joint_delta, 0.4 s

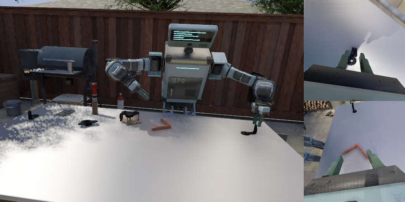R joints 114 74 -89 100 -44 68 -78, 477 -292 202, 0 77 -63, 100 4 5, 72. L joints 84 60 -57 95 74 -93 128, 513 403 70, 0 0 -100, 99 16 0, 32. Torso joints 389. Base. Camera 1684 -258 522, -96 0 -28, -1 100 5

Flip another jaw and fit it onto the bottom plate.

L466488491480477541493500 B500500500
